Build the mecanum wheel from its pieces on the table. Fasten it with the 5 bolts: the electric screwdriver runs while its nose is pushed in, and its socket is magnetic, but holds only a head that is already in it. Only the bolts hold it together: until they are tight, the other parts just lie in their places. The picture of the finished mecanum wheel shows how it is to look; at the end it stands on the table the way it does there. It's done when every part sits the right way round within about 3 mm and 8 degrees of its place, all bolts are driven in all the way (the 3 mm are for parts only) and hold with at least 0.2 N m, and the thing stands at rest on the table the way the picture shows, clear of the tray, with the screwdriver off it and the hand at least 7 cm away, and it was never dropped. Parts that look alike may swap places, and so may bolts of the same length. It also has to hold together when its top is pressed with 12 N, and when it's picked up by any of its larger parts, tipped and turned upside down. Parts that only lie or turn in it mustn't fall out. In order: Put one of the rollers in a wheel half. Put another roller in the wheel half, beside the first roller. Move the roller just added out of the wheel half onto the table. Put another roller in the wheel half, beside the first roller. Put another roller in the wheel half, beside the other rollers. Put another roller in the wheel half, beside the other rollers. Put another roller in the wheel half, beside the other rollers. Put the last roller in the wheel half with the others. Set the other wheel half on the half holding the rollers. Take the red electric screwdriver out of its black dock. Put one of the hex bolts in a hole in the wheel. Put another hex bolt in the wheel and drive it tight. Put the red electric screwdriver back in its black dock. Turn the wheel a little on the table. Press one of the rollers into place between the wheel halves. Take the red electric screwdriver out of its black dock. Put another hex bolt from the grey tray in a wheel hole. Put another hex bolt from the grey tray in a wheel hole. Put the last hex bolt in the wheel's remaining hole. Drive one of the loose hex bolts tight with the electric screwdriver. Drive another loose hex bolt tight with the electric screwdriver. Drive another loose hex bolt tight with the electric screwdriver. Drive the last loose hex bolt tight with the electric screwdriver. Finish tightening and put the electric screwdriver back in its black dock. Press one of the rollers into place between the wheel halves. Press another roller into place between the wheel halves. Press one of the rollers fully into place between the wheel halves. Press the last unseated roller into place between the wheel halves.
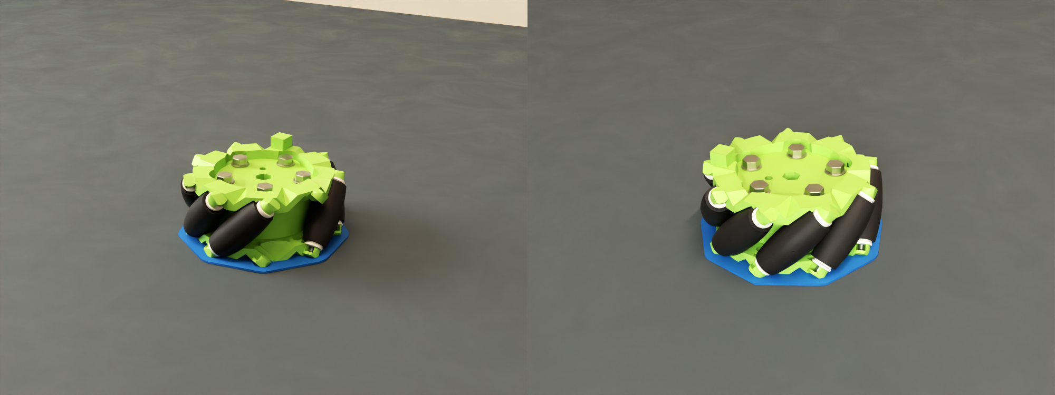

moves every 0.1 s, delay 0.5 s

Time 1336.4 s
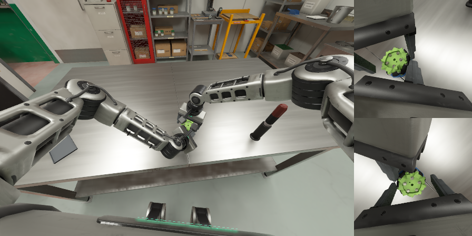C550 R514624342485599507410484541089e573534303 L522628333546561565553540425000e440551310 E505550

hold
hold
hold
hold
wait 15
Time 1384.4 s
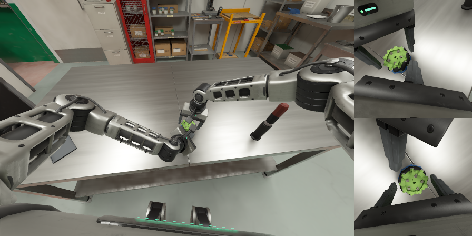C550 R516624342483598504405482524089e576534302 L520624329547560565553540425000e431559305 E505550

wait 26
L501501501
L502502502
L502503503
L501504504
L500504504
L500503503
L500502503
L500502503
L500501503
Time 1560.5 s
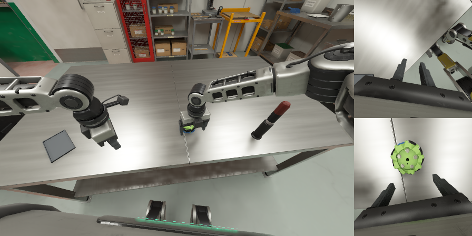C550 R519618330500600500596500526099e576528302 L447594301500600500557500418034e381527275 E505550

R486500506500535500500e485501503
R486500507500536500500
R486500507500536500500
R485500506500536500500e484501502
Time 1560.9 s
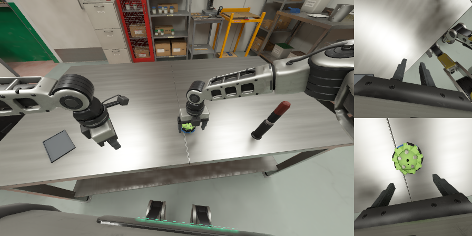C550 R518616331500600500599500511099e575527303 L447594301500600500557500418034e381528275 E505550

R485501506500535500500
R487503506500533500500
R490506505500528500500
R492506504501521500500
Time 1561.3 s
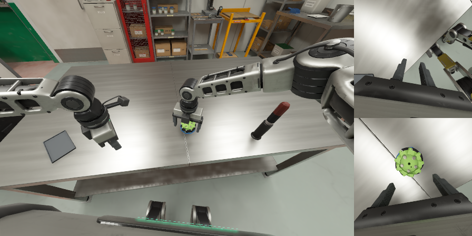C550 R512616334500600500592500462099e568528304 L448595301500600500557500418034e381528275 E505550

R494506502501512500500e492502500
R498506501500505500500 Le500503499
R500504500500502500500e498501500
R500501500
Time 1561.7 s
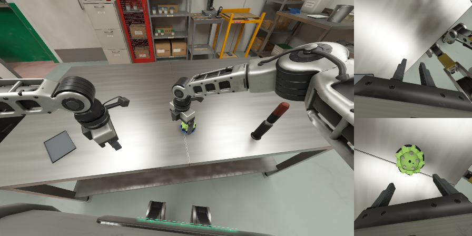C550 R506617336500600499561499421099e562530304 L448595301500600500557500418034e381528275 E505550

hold
hold
hold
hold
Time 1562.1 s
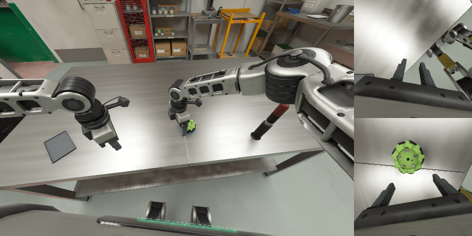C550 R503619337500600500543499410099e558531305 L448595301500600500557500418034e381528275 E505550

hold
hold
hold
hold
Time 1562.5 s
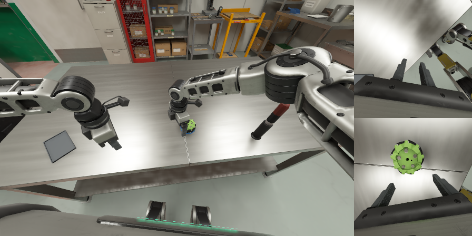C550 R503619337500600500542500409099e558531305 L447595301500600500557500418034e381528275 E505550

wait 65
R500498500
R500493500
R500486499
R500477494
R501469487
R501465479
R500464473e513469496
R499467472
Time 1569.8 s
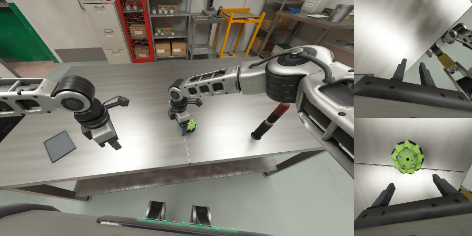C550 R503618337500600500543500409099e558530305 L447595301500600500557500418034e381528275 E505550

R499472475
R499481481
R500489488
R500495495
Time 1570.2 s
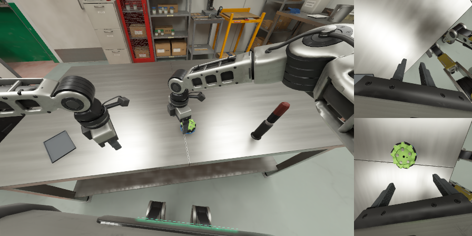C550 R503606332500600500542500409099e563522304 L447595301500600500557499418034e381528275 E505550

hold
hold
hold
hold
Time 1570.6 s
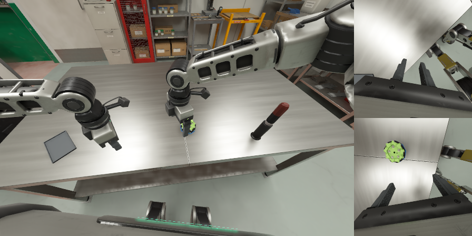C550 R503594321500600500542500409099e567511302 L447596301500600500557499418034e381528275 E505550

hold
hold
hold
hold
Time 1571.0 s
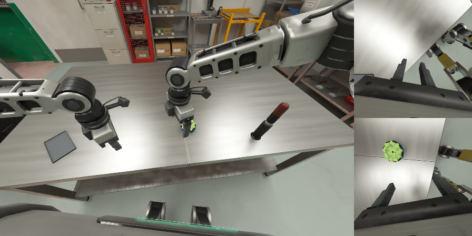C550 R503593320500600500542500409099e567511302 L447596301500600500557500418034e381528275 E505550

hold
hold
hold
hold
